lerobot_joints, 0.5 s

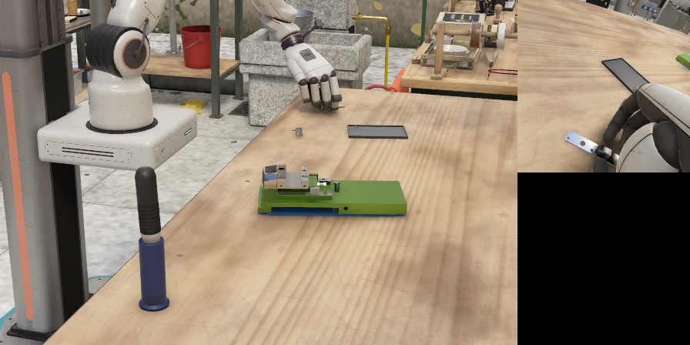R joints -65 37 96 -65 70 122, 449 476 759, 14 15 -98, 71 -70 0, 14, tips 24 41 154, 25 91 156, 9 62 105, -14 57 94, -30 56 84. Torso joints 412. Base. Camera 955 -1794 1415, -28 90 -34, 96 29 0
{"j1.pos": -64.8, "j2.pos": 36.5, "j3.pos": 96.5, "j4.pos": -65.4, "j5.pos": 70.4, "j6.pos": 122.5, "grip.pos": 10, "thumb_x.pos": 24.2, "thumb_y.pos": 41.4, "thumb_z.pos": 154.1, "index_x.pos": 24.6, "index_y.pos": 91.3, "index_z.pos": 156.3, "middle_x.pos": 9.0, "middle_y.pos": 62.1, "middle_z.pos": 105.4, "ring_x.pos": -13.9, "ring_y.pos": 57.0, "ring_z.pos": 93.5, "little_x.pos": -30.3, "little_y.pos": 55.7, "little_z.pos": 84.1, "t1.pos": 411.8, "forward.pos": 0.0, "left.pos": 0.0, "turn_left.pos": 0.0}

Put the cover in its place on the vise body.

{"j1.pos": -64.7, "j2.pos": 36.1, "j3.pos": 96.4, "j4.pos": -65.4, "j5.pos": 70.6, "j6.pos": 122.0, "grip.pos": 3, "thumb_x.pos": 24.2, "thumb_y.pos": 49.4, "thumb_z.pos": 154.1, "index_x.pos": 24.6, "index_y.pos": 86.3, "index_z.pos": 156.3, "middle_x.pos": 8.9, "middle_y.pos": 62.1, "middle_z.pos": 105.4, "ring_x.pos": -14.0, "ring_y.pos": 56.9, "ring_z.pos": 93.6, "little_x.pos": -30.1, "little_y.pos": 55.8, "little_z.pos": 84.2, "t1.pos": 411.8, "forward.pos": 0.0, "left.pos": -0.1, "turn_left.pos": 0.0}
